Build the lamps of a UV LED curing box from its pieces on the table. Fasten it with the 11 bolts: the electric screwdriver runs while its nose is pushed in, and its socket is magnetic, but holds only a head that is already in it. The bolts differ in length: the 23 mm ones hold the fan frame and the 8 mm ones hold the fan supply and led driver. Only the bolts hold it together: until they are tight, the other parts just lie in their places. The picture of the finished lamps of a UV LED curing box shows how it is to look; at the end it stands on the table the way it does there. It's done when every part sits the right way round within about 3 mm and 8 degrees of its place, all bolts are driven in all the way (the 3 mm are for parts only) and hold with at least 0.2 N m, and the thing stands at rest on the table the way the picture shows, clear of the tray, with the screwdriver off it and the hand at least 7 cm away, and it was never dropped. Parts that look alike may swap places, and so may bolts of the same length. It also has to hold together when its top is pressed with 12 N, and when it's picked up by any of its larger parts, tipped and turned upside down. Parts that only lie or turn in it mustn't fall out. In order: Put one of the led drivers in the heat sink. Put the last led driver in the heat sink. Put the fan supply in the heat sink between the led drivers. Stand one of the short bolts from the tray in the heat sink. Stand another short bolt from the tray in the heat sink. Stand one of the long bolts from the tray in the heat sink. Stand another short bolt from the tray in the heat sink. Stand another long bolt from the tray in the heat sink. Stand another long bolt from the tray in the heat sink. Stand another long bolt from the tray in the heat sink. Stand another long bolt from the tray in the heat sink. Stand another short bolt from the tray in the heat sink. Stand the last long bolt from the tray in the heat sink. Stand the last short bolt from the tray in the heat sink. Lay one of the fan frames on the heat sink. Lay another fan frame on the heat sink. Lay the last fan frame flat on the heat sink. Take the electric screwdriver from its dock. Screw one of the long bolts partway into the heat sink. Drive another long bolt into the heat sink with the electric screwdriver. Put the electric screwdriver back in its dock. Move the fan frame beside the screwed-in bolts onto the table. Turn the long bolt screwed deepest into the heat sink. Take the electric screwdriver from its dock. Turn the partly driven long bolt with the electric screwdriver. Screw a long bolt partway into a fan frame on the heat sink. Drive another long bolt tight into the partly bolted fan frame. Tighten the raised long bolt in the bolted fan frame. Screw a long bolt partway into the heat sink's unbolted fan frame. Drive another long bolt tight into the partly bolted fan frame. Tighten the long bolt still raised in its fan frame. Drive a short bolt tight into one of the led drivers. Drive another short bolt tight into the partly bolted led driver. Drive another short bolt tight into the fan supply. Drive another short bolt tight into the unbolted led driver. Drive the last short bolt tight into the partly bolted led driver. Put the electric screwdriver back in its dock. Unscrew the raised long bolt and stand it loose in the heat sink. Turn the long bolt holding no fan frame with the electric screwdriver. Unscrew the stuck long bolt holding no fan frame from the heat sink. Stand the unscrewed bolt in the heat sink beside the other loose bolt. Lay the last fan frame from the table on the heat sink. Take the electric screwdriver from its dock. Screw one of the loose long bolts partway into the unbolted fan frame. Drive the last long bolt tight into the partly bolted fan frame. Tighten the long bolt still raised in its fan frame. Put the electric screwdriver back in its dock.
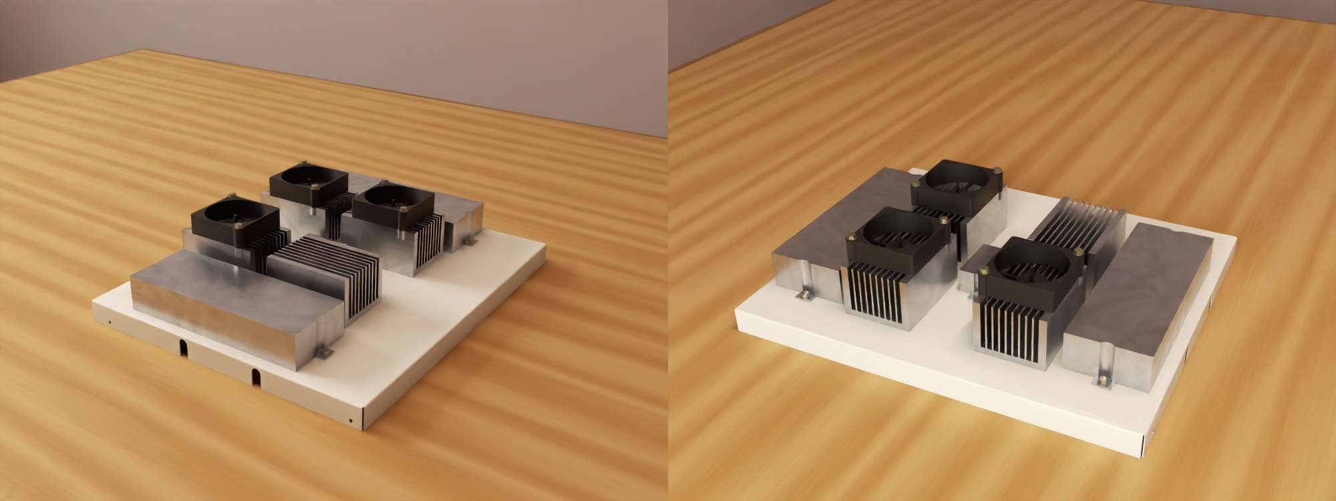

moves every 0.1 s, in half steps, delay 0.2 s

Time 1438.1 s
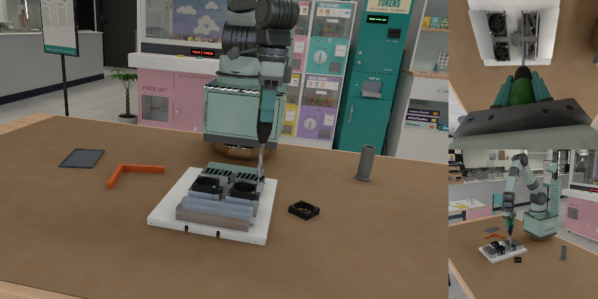C519 R526550456500600500504500600037e506431508

R500500500500494500500
R500500500500492500500
R500500500500486500500
R500498500500482500500
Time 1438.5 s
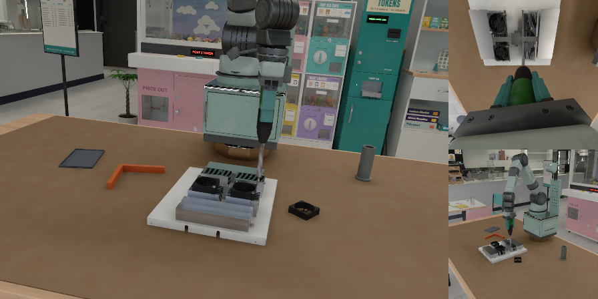C519 R526550456500600500502500600037e505431508

R500500500500482500500
R500500500500486500500
hold
hold
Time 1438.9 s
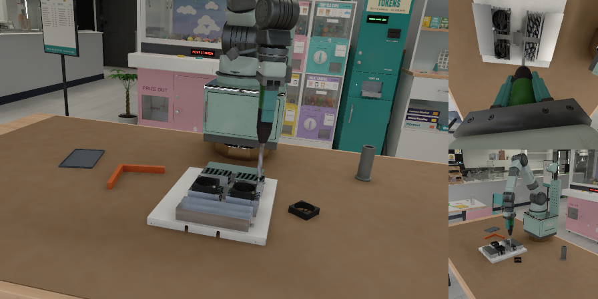C519 R526550456500600500490500600037e504432508

R500498500
hold
hold
hold
